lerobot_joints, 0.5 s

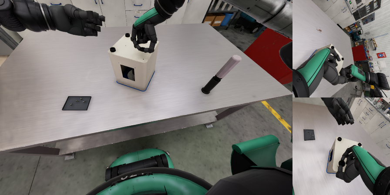R joints 106 51 -79 107 95 -71 24, 508 -89 221, -21 8 -98, 79 60 -12, 9, tips 17 29 107, 18 62 108, 7 44 65, -10 42 58, -21 40 53. L joints 95 54 -79 97 141 -36 54, 573 29 309, -27 -96 0, -87 24 42, 20, tips 17 -22 106, 17 -71 107, 6 -44 74, -10 -40 66, -21 -39 59. Torso joints 176. Base. Camera 167 -18 444, 51 -15 -84, -22 -98 5
{"right_j1.pos": 106.5, "right_j2.pos": 51.3, "right_j3.pos": -79.5, "right_j4.pos": 107.4, "right_j5.pos": 94.9, "right_j6.pos": -70.5, "right_j7.pos": 24.3, "right_grip.pos": 10, "right_thumb_x.pos": 16.9, "right_thumb_y.pos": 28.6, "right_thumb_z.pos": 106.5, "right_index_x.pos": 17.9, "right_index_y.pos": 61.8, "right_index_z.pos": 108.4, "right_middle_x.pos": 6.6, "right_middle_y.pos": 44.1, "right_middle_z.pos": 65.5, "right_ring_x.pos": -9.8, "right_ring_y.pos": 41.8, "right_ring_z.pos": 58.3, "right_little_x.pos": -21.1, "right_little_y.pos": 40.5, "right_little_z.pos": 52.8, "left_j1.pos": 95.1, "left_j2.pos": 54.0, "left_j3.pos": -78.7, "left_j4.pos": 96.6, "left_j5.pos": 140.6, "left_j6.pos": -35.5, "left_j7.pos": 53.9, "left_grip.pos": 21, "left_thumb_x.pos": 17.0, "left_thumb_y.pos": -22.1, "left_thumb_z.pos": 106.5, "left_index_x.pos": 17.1, "left_index_y.pos": -71.1, "left_index_z.pos": 107.4, "left_middle_x.pos": 6.5, "left_middle_y.pos": -43.9, "left_middle_z.pos": 74.0, "left_ring_x.pos": -9.5, "left_ring_y.pos": -40.5, "left_ring_z.pos": 65.6, "left_little_x.pos": -21.5, "left_little_y.pos": -39.4, "left_little_z.pos": 59.1, "t1.pos": 175.8, "forward.pos": 0.0, "left.pos": 0.0, "turn_left.pos": 0.0}

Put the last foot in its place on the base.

{"right_j1.pos": 103.3, "right_j2.pos": 55.1, "right_j3.pos": -79.4, "right_j4.pos": 114.2, "right_j5.pos": 88.8, "right_j6.pos": -63.9, "right_j7.pos": 11.5, "right_grip.pos": 6, "right_thumb_x.pos": 16.6, "right_thumb_y.pos": 30.8, "right_thumb_z.pos": 104.8, "right_index_x.pos": 18.9, "right_index_y.pos": 57.2, "right_index_z.pos": 106.0, "right_middle_x.pos": 6.6, "right_middle_y.pos": 44.1, "right_middle_z.pos": 66.2, "right_ring_x.pos": -9.9, "right_ring_y.pos": 42.0, "right_ring_z.pos": 58.2, "right_little_x.pos": -20.8, "right_little_y.pos": 40.5, "right_little_z.pos": 52.8, "left_j1.pos": 94.9, "left_j2.pos": 54.2, "left_j3.pos": -78.2, "left_j4.pos": 96.0, "left_j5.pos": 140.9, "left_j6.pos": -36.3, "left_j7.pos": 53.4, "left_grip.pos": 21, "left_thumb_x.pos": 16.6, "left_thumb_y.pos": -21.8, "left_thumb_z.pos": 106.7, "left_index_x.pos": 17.1, "left_index_y.pos": -70.9, "left_index_z.pos": 107.4, "left_middle_x.pos": 6.5, "left_middle_y.pos": -43.6, "left_middle_z.pos": 73.4, "left_ring_x.pos": -9.5, "left_ring_y.pos": -40.5, "left_ring_z.pos": 65.7, "left_little_x.pos": -21.3, "left_little_y.pos": -39.2, "left_little_z.pos": 58.5, "t1.pos": 175.8, "forward.pos": 0.0, "left.pos": 0.2, "turn_left.pos": 0.0}
